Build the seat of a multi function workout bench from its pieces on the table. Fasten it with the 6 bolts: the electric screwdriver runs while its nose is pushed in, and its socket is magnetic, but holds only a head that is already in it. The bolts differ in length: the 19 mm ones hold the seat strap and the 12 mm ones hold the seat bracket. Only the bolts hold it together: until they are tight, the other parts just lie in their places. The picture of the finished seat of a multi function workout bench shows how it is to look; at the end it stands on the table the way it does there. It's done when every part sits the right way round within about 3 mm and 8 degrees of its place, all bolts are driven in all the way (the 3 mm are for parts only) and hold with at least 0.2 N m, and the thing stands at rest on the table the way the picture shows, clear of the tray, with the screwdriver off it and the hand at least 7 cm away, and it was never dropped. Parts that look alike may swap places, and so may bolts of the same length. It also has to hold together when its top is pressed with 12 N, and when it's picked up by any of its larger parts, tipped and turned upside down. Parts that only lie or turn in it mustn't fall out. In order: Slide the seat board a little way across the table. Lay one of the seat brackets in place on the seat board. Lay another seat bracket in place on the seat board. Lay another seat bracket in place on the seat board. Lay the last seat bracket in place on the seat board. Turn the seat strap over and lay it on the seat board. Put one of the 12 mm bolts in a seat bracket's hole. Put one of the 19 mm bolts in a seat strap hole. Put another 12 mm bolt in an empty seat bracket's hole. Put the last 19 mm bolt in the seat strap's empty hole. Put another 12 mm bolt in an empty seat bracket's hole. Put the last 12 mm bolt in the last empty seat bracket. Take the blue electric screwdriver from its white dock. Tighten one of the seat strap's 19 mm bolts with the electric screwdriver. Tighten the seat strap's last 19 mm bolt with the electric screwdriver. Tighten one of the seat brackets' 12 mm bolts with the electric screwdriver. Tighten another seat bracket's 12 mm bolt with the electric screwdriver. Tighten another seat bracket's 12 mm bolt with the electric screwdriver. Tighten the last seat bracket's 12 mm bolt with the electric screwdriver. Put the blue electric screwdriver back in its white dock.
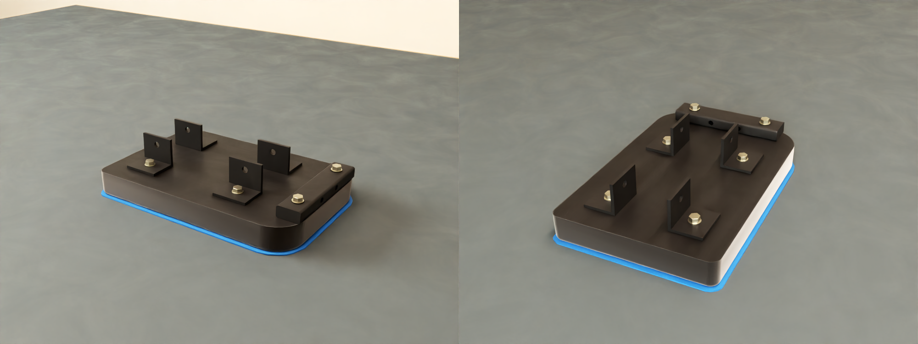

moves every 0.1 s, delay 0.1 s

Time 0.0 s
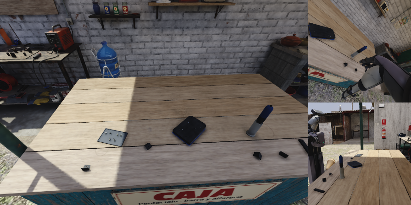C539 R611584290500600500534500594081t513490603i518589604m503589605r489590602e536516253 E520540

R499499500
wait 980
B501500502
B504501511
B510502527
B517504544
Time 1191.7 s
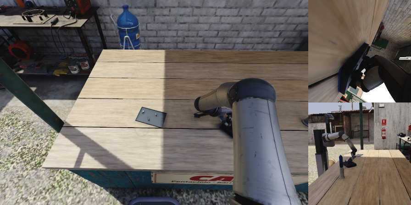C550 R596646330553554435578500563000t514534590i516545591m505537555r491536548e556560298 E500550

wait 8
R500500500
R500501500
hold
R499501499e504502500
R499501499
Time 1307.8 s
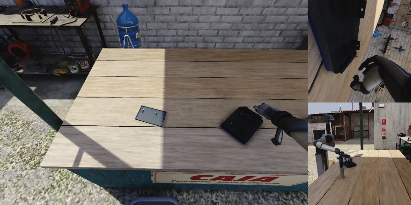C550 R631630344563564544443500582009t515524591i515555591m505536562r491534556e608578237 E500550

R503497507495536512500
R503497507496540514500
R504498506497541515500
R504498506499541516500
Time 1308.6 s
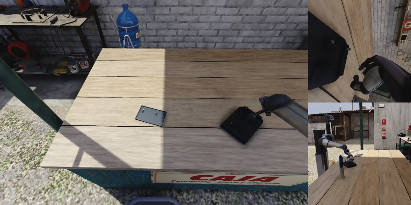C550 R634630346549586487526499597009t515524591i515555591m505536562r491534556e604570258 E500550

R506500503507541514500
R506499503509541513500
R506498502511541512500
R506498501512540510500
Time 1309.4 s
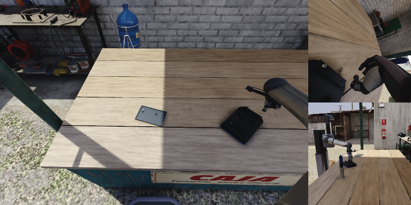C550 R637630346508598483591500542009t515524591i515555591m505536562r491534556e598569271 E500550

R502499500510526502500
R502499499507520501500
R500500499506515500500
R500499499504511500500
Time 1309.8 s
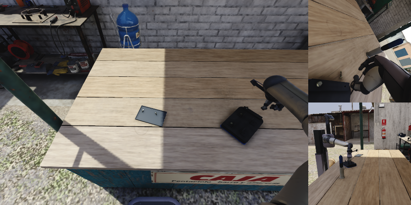C550 R638631347500600495600500508009t515524591i515555591m505536562r491534556e596570275 E500550

R500499499503508500500e499504501
R500499499502506500500
R500499500502504500500
R499499500
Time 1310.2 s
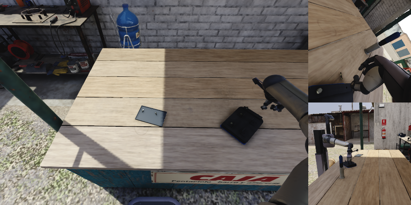C550 R638631347500600498600500499009t515524591i515555591m505536562r491534556e595571275 E500550

hold
hold
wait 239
R498499500 B500499500
R496499500 B500498500
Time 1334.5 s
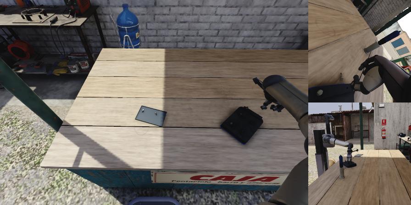C550 R638631347500600499600500497009t515524591i515555591m505536562r491534556e595571275 E500550

R494499500 B500496500
R492499499 B500494499
R491499499 B500492499
R489499499 B500491499
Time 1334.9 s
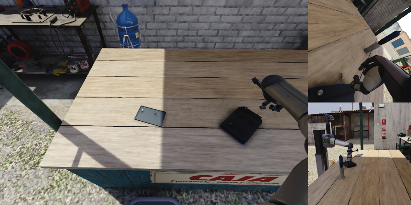C550 R639630348500600499600500499009t515524591i515555591m505536562r491534556e600569275 E500550

R487499500 B500490499
R484498501 B500489499
R482499501 B501487499
R481499501 B501486499
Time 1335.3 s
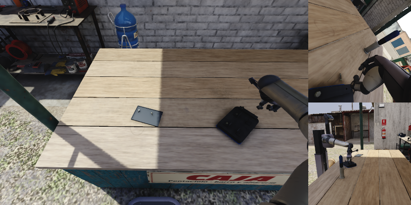C550 R637629347500600499600500498009t515524591i515555591m505536562r491534556e601569274 E500550

R480499501 B500485498
R479499500 B500484498
R477498499 B500484498
R477499500 B501483499
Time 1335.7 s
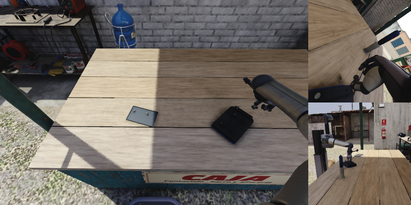C551 R630628345500600500600500497009t515524591i515555591m505536562r491534556e601566272 E500550

R476499501 B500483499
R476499501500499500500 B500482498
R476499501 B500483498
R476498500e499501502 B501482498
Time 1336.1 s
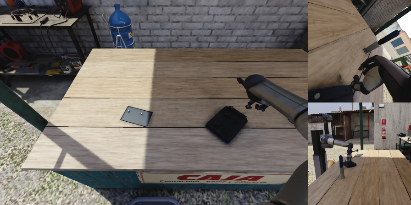C550 R621631348500600499600500497009t515524591i515555591m505536562r491534556e597568274 E500550

R476499501 B501483498
R476500501 B500483498
R477499500 B500484499
R477498500 B500484499
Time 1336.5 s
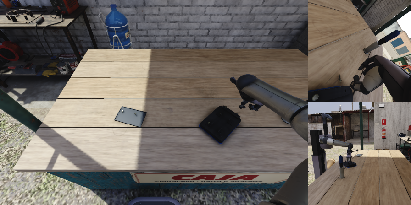C550 R610630348500600500600500499009t515524591i515555591m505536562r491534556e594567274 E500550

R479498500 B501485499
R481499501 B500486498
R482499500 B500488498
R484499499500499500500 B500489499
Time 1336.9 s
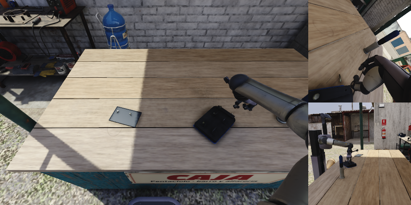C550 R605634350500600500600500499009t515524591i515555591m505536562r491534556e595570277 E500550

R485499499 B501490499
R487499500 B500491499
R489499500 B500493499
R491499500 B500495500
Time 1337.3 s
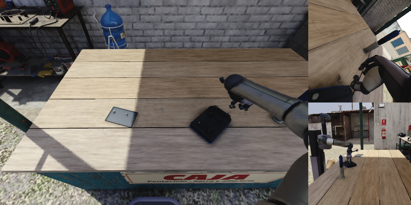C549 R599629348500600500600500500009t515524591i515555591m505536562r491534556e593565277 E500550

R493499499 B500496500
hold
R498499499
hold
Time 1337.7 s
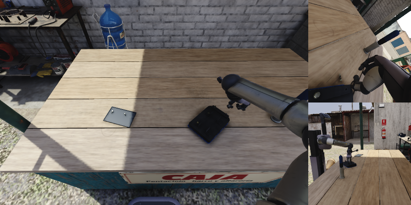C550 R599630352500600500600500500009t515524591i515555591m505536562r491534556e595566281 E500550

hold
R499499500
hold
hold
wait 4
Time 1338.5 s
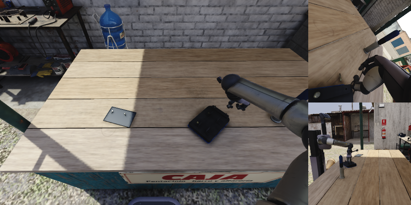C550 R599630352500600500600500500009t515524591i515555591m505536562r491534556e594566281 E500550

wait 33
R499500500500496500500
R499501500500487500500
R499503501500477500500
R499506501500466500500
R499507502500460500500
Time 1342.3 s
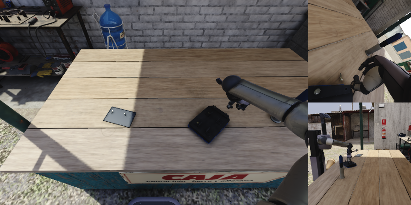C550 R599631352500600499599500516009t515524591i515555591m505536562r491534556e597566277 E500550

R499508502501456500500
R499508502501455500500
R499507502501455500500
R499507502500455500500
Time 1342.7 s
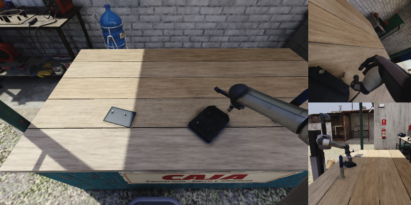C550 R599634353500600500579500561009t515524591i515555591m505536562r491534556e603567269 E500550

R499506503500455500500e511510477
R499506503500455500500
R500507502500455501500
R500507502501455501500
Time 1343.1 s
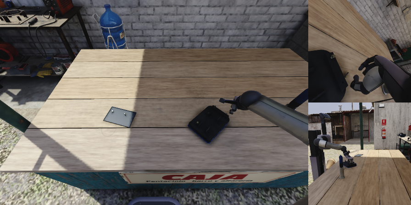C550 R599637354500600499539501592009t515524591i515555591m505536562r491534556e605570262 E500550

R501507503501455500500
R501508503501455500500
R500508504501454499500
R499508504501455500500
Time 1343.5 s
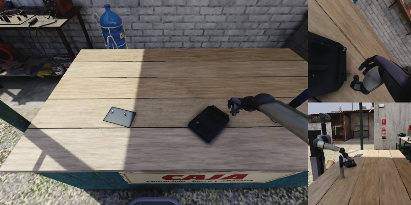C550 R599640355500600498490502599009t515524591i515555591m505536562r491534556e605572263 E500550

R498507504502456500500
R498506503501460501500
R498504503501465501500
R498503503501472501500
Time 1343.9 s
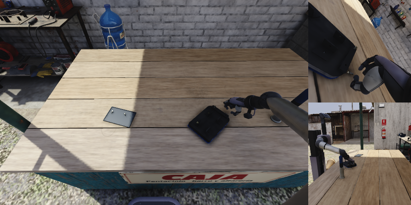C550 R599642357500600499445501583009t515524591i515555591m505536562r491534556e602575271 E500550

R498502502501479500500
R498502501501485500500
R498500500500489500500
R498500500500492500500
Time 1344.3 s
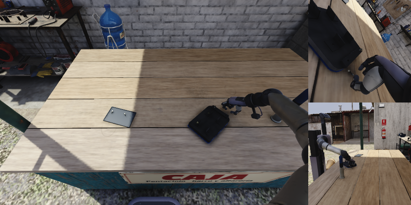C550 R599643358500600500427500568009t515524591i515555591m505536562r491534556e598578276 E500550

R498499500500494500500
R499500500
hold
hold
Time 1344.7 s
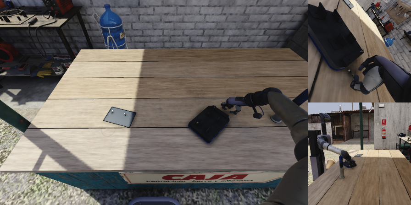C550 R598644358500600500422500563009t515524591i515555591m505536562r491534556e597578278 E500550

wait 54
R499499499
R496504496
R494509492500501499500
R493512491
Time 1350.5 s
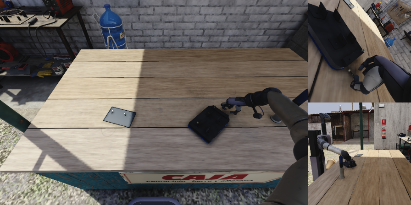C550 R598644357500600500422500563009t515524591i515555591m505536562r491534556e598578277 E500550

R494511493
R497510496
R498508498
R499506499
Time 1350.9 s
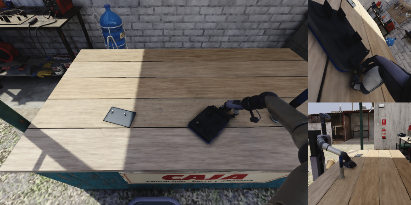C550 R597648355500600500423500564009t515524591i515555591m505536562r491534556e598579276 E500550

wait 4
Ri499501501
hold
hold
hold
Ri499501502
Rt500503500i500498501
Rt500501499i500499500
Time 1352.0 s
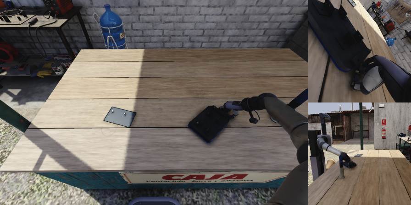C550 R597649356500600500423500564009t514524591i515554591m505536562r491534556e599579276 E500550

Rt500504498i500497499m500500499r500500498
R499502499t501506498i501495498m500500497
Rr500500497
Ri501496499m500500497
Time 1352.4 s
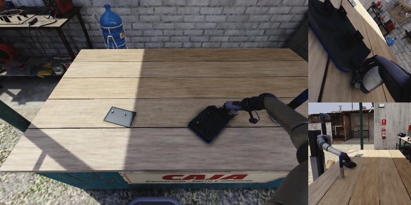C550 R597649356500600500423500564002t515529589i515550589m506536560r491534554e598580276 E500550

Rt500502499m500500497r500500498
Rt500502499i500497500r500500498
Rt500502499m500500497r500500498
Rt500502500i500497500r500500498
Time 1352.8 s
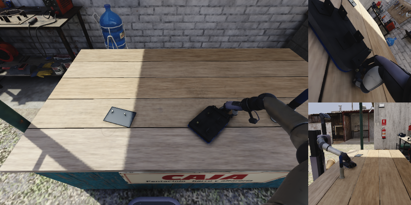C550 R596649355500600500423500564000t515533588i516547589m506536556r491534551e598580276 E500550

Rt500503500m500500498r500501498
Ri500497500m500500498r500501498
Rm500501498r500501498
Rt500503499r500501498
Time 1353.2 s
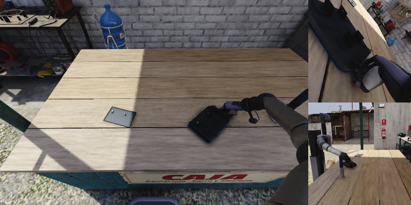C550 R596649356500600500423500563000t515533588i516546589m506537554r491535548e598580276 E500550

Rt500504499i500496499m500501499
Rr500501499
Ri501496499
Rt501504499
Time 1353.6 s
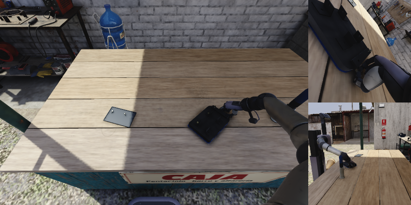C550 R596649356500600500423500563000t515534589i516546590m506538553r491536547e599579276 E500550

hold
R500501499
Ri500495498
hold
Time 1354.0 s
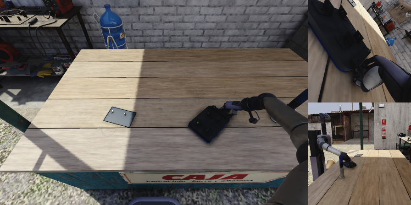C550 R596649356500600500423500564000t515534589i516546590m506538553r491536547e598579276 E500550

hold
hold
Ri501496499
R500499500t500502499
R500496500i500497499
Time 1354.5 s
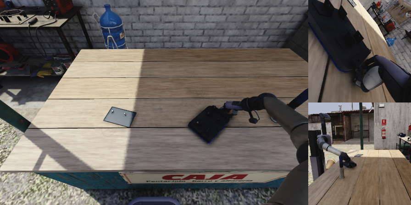C550 R597649356500600500423500564000t515534589i516546591m506538553r491536547e599579276 E500550

R500492499
R500488499t500502499m500500501r500500501
R499484499e504497494
R499484499
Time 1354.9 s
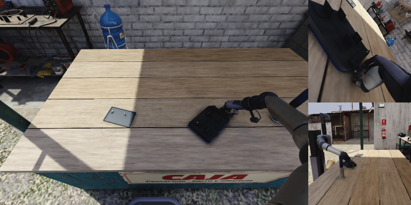C550 R597647355500600500423500563000t515534589i516546591m506538553r491536547e599579275 E500550

R499488499m500500501
Rr500499501
Rt500502500
Rm500500501
